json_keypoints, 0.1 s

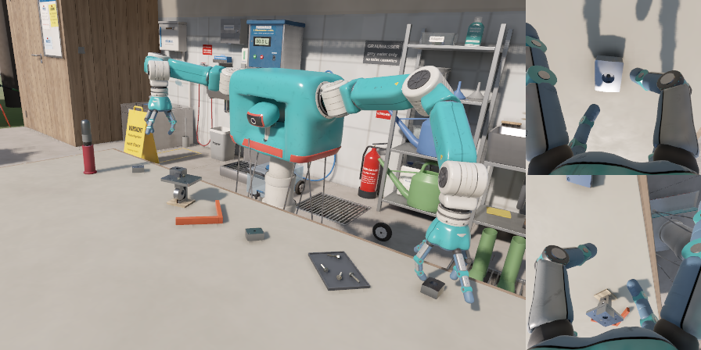R 395 -247 180, 0 1 -100, -58 81 1, 54, tips 0 -33 123, 96 0 109, 0 34 123, -96 0 108. L 293 756 50, 0 0 -100, -81 59 0, 54, tips 0 34 123, 92 0 113, 0 -34 123, -96 0 108. Base. Camera 1041 986 470, -66 -69 -31, -73 68 6
{"right": {"points": [395.4, -248.0, 300.4, 416.5, -277.4, 180.1, 373.5, -217.1, 180.6], "thumb": [0.0, -33.5, 123.1], "index": [96.0, 0.0, 108.5], "middle": [0.0, 34.0, 123.2], "ring": [-96.2, 0.0, 108.3]}, "left": {"points": [293.6, 756.3, 169.6, 263.6, 777.7, 49.5, 323.4, 734.0, 49.7], "thumb": [0.0, 33.6, 123.4], "index": [91.5, 0.0, 112.6], "middle": [0.0, -33.9, 123.2], "ring": [-96.3, 0.0, 108.5]}, "base": [0.0, 0.0, 0.000]}

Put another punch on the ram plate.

{"right": {"points": [395.4, -248.1, 299.7, 416.3, -277.4, 179.5, 373.4, -217.3, 180.0], "index": [96.0, 0.0, 108.4], "middle": [0.0, 33.7, 123.1], "ring": [-95.6, 0.0, 108.9]}, "left": {"points": [294.9, 758.2, 170.9, 259.0, 766.8, 50.8, 330.7, 748.7, 50.9], "thumb": [0.0, 33.5, 123.5], "index": [96.0, 0.0, 108.2], "middle": [0.0, -33.7, 123.2], "ring": [-96.4, 0.0, 108.7]}}
